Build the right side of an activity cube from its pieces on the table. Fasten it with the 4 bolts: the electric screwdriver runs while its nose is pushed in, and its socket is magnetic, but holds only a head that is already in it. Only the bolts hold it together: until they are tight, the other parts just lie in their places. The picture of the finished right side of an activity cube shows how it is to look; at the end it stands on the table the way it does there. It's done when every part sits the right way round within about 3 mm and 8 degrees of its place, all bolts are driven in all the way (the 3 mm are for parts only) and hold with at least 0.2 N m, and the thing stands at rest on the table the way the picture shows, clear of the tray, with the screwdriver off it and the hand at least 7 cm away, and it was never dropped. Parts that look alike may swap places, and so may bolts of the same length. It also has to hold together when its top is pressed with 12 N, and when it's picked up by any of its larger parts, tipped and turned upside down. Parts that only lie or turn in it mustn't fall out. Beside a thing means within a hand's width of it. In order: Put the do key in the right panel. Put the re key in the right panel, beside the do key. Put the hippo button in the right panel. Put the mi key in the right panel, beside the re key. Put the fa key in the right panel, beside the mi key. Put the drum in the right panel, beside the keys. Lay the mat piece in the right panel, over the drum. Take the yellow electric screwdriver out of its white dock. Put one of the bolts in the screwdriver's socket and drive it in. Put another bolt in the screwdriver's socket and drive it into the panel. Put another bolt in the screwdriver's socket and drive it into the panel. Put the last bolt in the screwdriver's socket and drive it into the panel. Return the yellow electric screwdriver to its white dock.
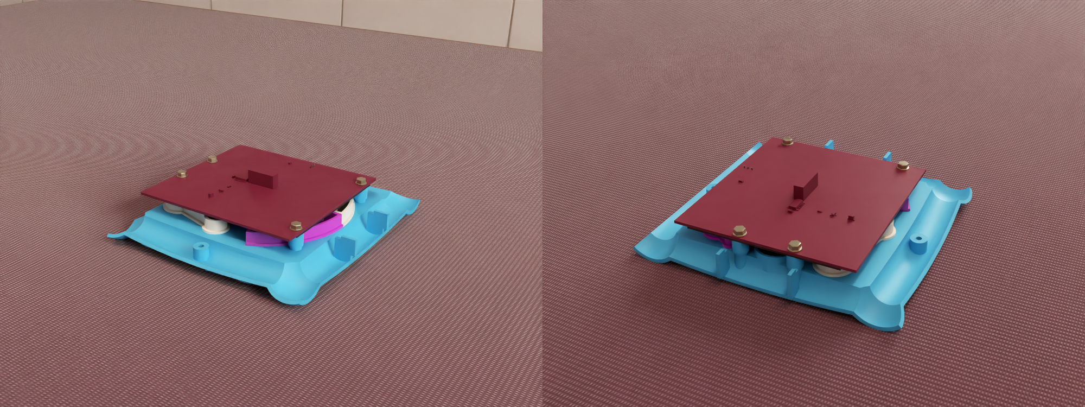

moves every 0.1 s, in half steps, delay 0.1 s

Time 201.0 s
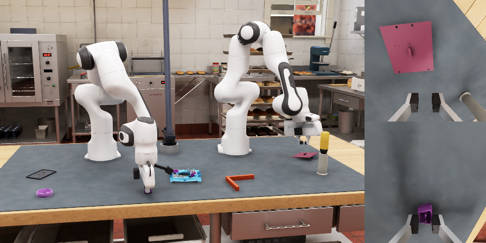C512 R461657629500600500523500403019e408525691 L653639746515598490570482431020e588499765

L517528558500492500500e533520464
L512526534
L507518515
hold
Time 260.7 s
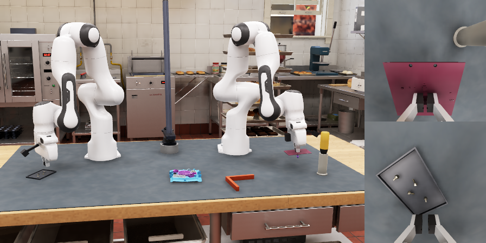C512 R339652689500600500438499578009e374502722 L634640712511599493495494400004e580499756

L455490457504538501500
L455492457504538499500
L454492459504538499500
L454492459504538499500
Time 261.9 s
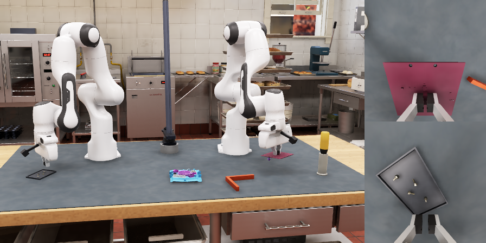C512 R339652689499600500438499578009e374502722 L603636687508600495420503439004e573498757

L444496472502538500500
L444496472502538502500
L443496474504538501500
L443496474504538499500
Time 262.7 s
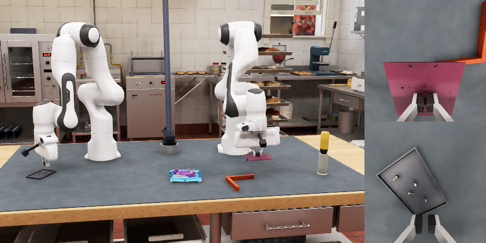C512 R339652689499600500438499578009e374502722 L578635676506600496400505494004e567499754

L437500484504538499500
L437500486504538499500
L439502485502538502500
L440502487502538502500
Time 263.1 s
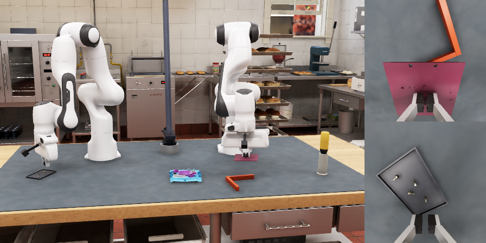C512 R339652689499600500438499578009e374502722 L565635673505600497403506523004e563500752

L438502489502538502500e474506494
L439500491502538502500
L437502494502538500500
L438500496500538500500
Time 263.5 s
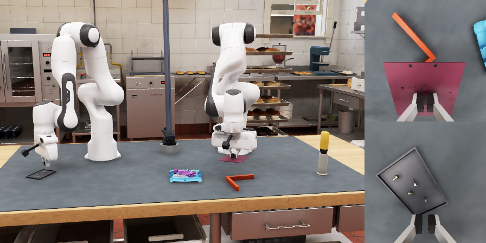C512 R339652689500600500438499578009e374502722 L552635670503600498414504550004e558501751

L436502496502538502500
L438502496502538502500
L438504498502538502500
L436504500500538502500
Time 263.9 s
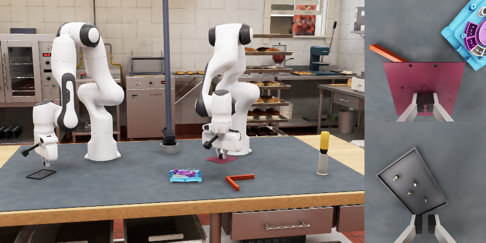C512 R339652689499600500438499578009e374502722 L538636670503600499432503573004e554503749

L437506504500538502500
L438508506500538502500
L440508507502538502500
L439508510502538502500
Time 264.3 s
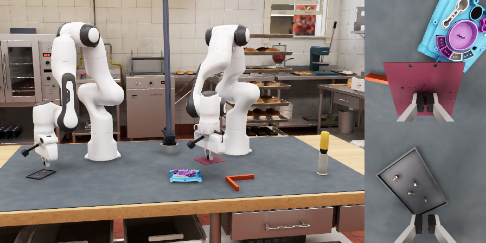C512 R339652689499600500438499578009e374502722 L525637670502600499456502590004e550504748

L435512513500538502500
L430516518500538502500
L423524522500530502500
L423530522500520502500
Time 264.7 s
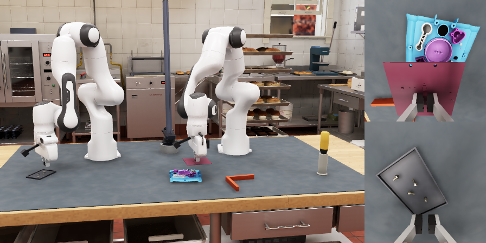C512 R339652689499600500438499578009e374502722 L511640673501600500484501599004e545506746

L443534519500512500500e462522488
L470534511
L489522505
hold
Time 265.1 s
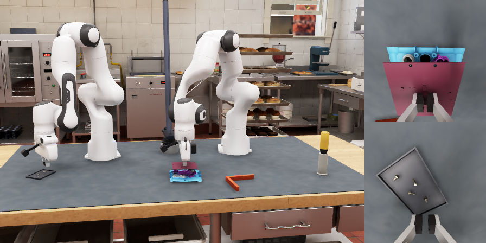C512 R339652689499600500438499578009e374502722 L498647677501600500494500600004e538511743

hold
hold
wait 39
L500502500
L500504500500502500500
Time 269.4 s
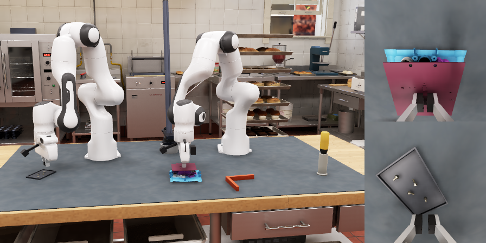C512 R339652689500600500438500578009e374502722 L498647677500600500494500600004e538511743

L500508502
L500510502500502502500
L500510502
L500508500
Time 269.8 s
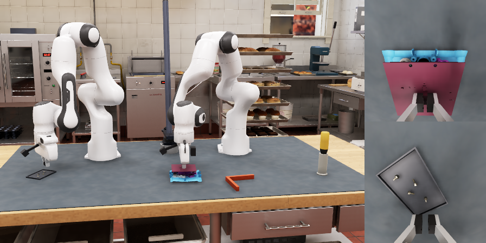C512 R339652689500600500438499578009e374502722 L498649677500600500495500600004e537512742

L498506500
L498508500
L498508500
L500510500
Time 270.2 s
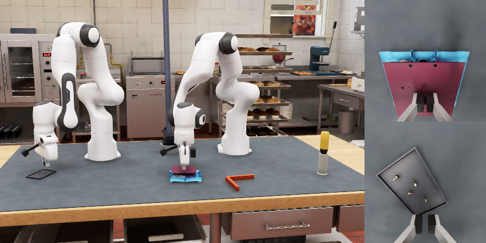C512 R339652689500600500438499578009e374502722 L498651677499600500495500600004e537513741

L500510500
L502510502
L500508500
L500508500
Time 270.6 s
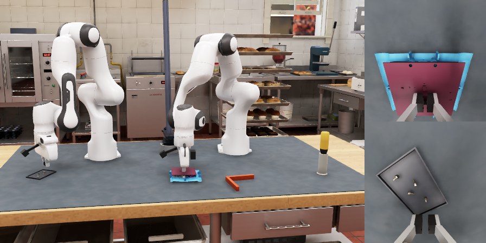C512 R339652689500600500438499578009e374502722 L498653678499600500495500600004e536514740

hold
L500500500
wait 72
L500500502500500500514
L500498502500500500508
hold
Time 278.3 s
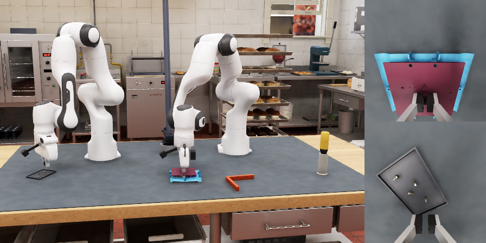C512 R339652689500600500438500578009e374502722 L498653677499600500495500600004e536514740

hold
hold
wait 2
L500500498
hold
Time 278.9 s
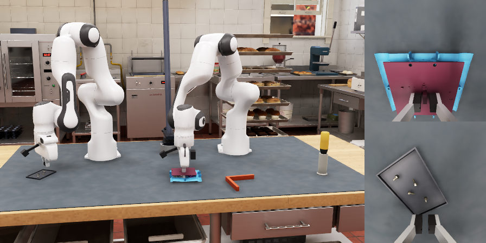C512 R339651689500600500438500578009e374502722 L498653678499600500495500600012e536514740

hold
L500498500
L500494500
L500486500
L502472500
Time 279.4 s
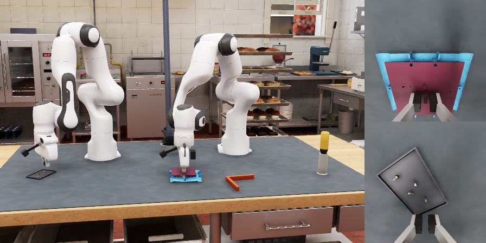C512 R339652689500600500438500578009e374502722 L498652677499600500495500600012e536514740

L511456502500500500505
L535444502500498500500
L562440504500494500512
L583446504502486500500
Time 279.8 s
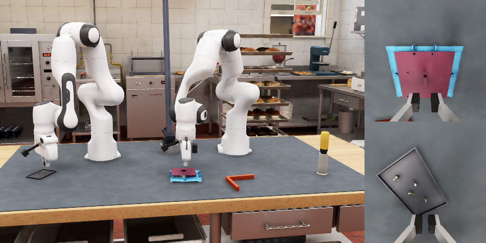C512 R339652689500600500438500578009e374502722 L501644678499600499495501600017e541508745

L590452506502480500505
L596460507502478500500
L598464507502478500506
L600466508502478500500
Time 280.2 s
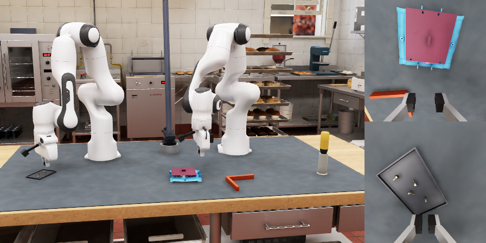C512 R339652689500600500438500578009e374502722 L520633679499600499482500598029e554501754

L598466508500476498505
L600466506500476498500
L600468506502476500505
L600468508502478500500
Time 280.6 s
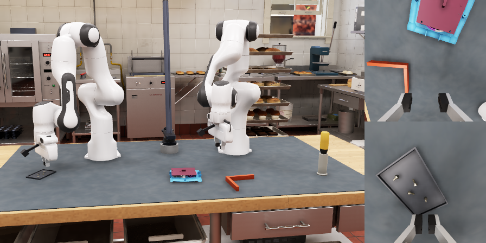C512 R339652689500600500438500578009e374502722 L541626680499600499465501594040e565497763

L601470510502478500504
L600472508502476500500
L598472507500476498504
L600472508500476498500e531500538
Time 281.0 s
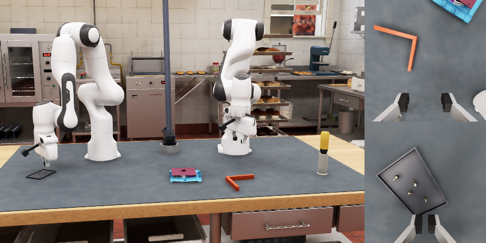C512 R339651689500600500438500578009e374502722 L562619682498600500450499587049e574495773

L602472508502476500500
L602474508502476500500
L600476508500478498507
L602478508500478498500
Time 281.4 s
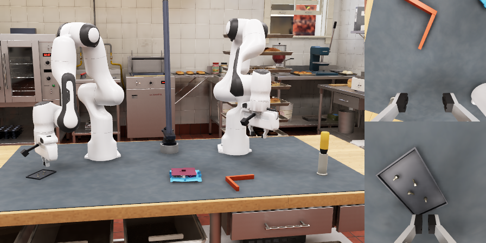C512 R339652689500600500438500578009e374502722 L584613684498600500436499576053e580495781

L602478508502476498500
L605480509502476500500
L605482509500478500500
L603484510500478498500
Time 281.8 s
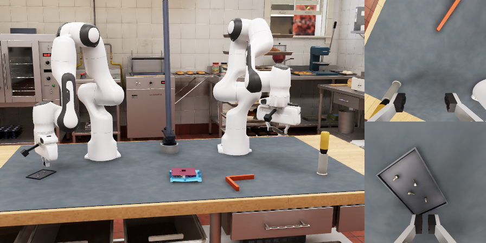C512 R339651689500600500438500578009e374502722 L606609686499600500423499564060e581496783

L600484508500476498500
L602484506502476498500
L604484505502478498500
L604488505500478498500
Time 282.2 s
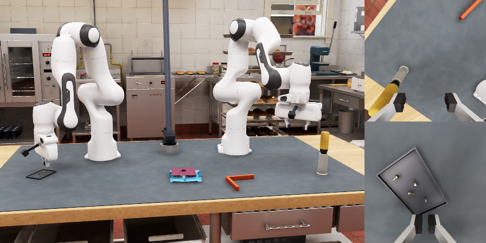C512 R339651689500600500438499578009e374502722 L628605687499600500414499550060e582496780

L604492507500480500500
L598496507500486500500
L584502508500490498500
L561510507
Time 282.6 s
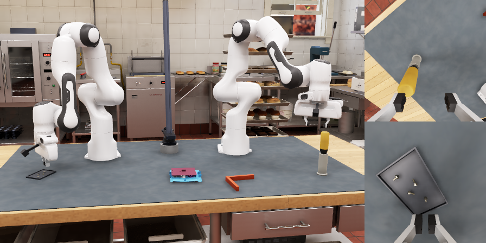C512 R339652689499600500438499578009e374502722 L650603689498600500407499538060e583497770

L535514502
L516510500
hold
hold
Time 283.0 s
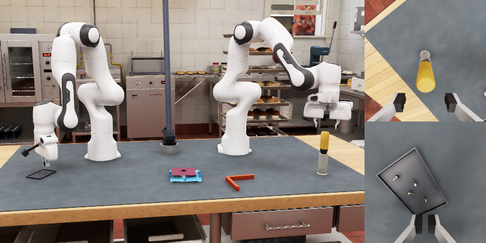C512 R339652689499600500438499578009e374502722 L659605690499600500407499536060e584498762

hold
hold
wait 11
L498514498
L495532497
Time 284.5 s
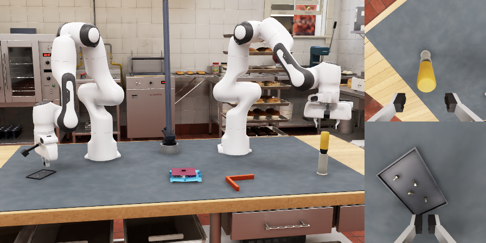C512 R339651689500600500438500578009e374502722 L659605690499600499407500536060e584498763

L495546497
L500548498
L500546498
L500540500e495514460
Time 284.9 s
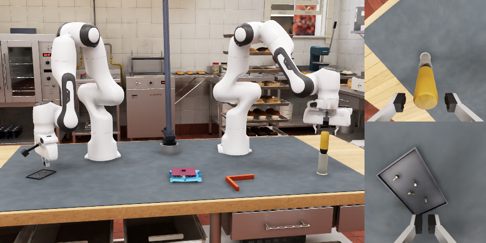C512 R339652689499600500438499578009e374502722 L658614689499600500407500536060e583500756

L500528500
L498516500
L500504500
hold
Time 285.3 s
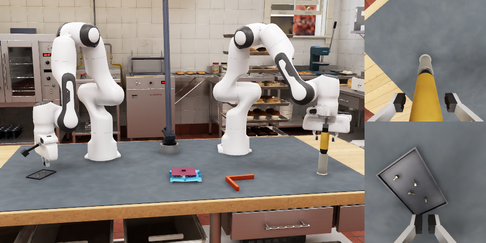C512 R339652689499600500438499578009e374502722 L658620689499600499407500536060e583502750

L500500500500500500460
L500500500500500500460
L500500500500500500460
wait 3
L500500500500500500460
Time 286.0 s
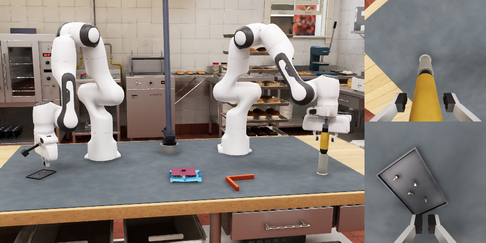C512 R339651689500600500438500578009e374502722 L658620689499600499407500536049e583502750

L500500500500500500490
L500500500500500500490
L500500500500500500490
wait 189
R500504500500496500500
R498508500500494500500
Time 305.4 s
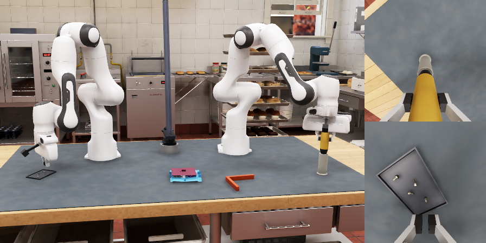C512 R339652689500600500438500578009e374502722 L658620689499600500407499536037e583502750

R498512500500492500500
R498512500500490500500
R498512500500490500500
R498510498500492500500
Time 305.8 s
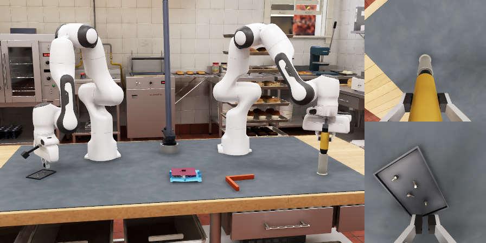C512 R339654690500600500433499574009e372504720 L658620689499600500407499536037e583502750

R498510500500492500500
R500510500500494500500
R500510500
R500512500
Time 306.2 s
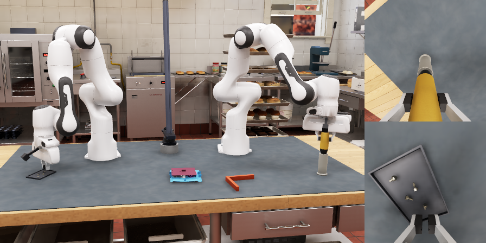C512 R338656689500600500429499570009e370505718 L658620689499600500407499536037e583502750

R500510500
R500508500
R500506500
R500504502
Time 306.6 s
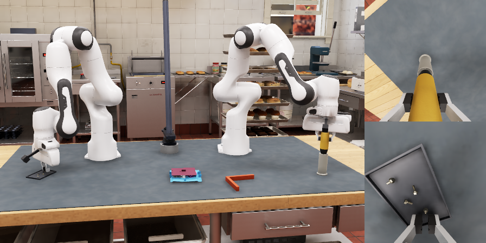C512 R338658689500600500429499570009e367507716 L658620689499600500407499536037e583502750

hold
R498502500
hold
R500504500
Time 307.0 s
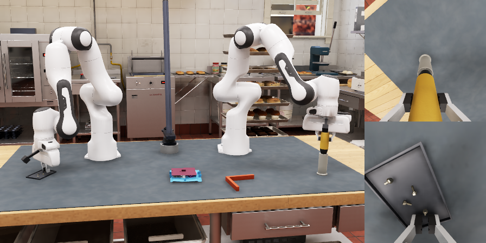C512 R338659690499600500429499570009e366508716 L658620689499600500407499536037e583502750

hold
R502504500
hold
R500500500
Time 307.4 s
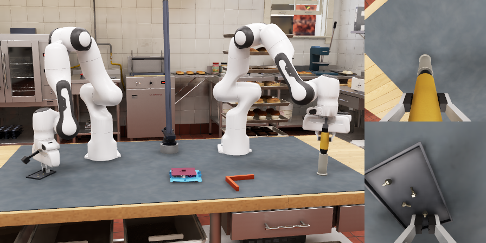C512 R338659690500600500429499570009e366508716 L658620689499600500407499536037e583502750

hold
hold
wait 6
R500500500500500500491
hold
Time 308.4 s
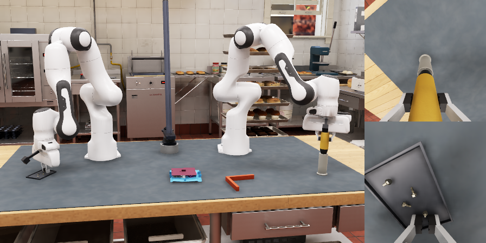C512 R338659690500600500429499570009e366508716 L658620689499600500407499536037e583502750

hold
hold
hold
hold
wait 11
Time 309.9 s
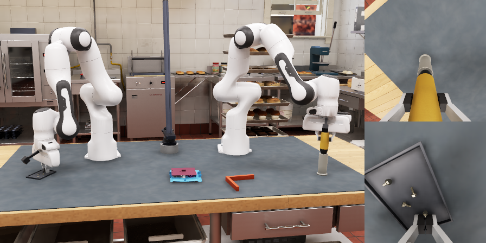C512 R338659690500600500429499570002e366508716 L658620689499600500407499536037e583502750

hold
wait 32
R500496500 L500496500
R500480498 L500480500
R505462493 L502458502
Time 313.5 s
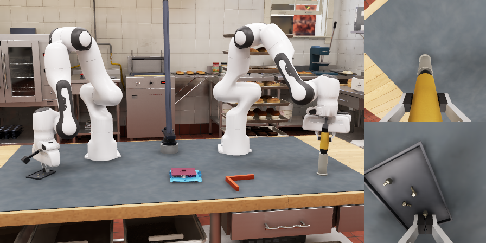C512 R338659690500600500429499570002e366508716 L658620689499600500407500536037e583502750

R520452471500496498500 L502434500
R539452448501490496500 L499422496
R551458437504480491500 L501414496
R556466438505472485500 L499412496
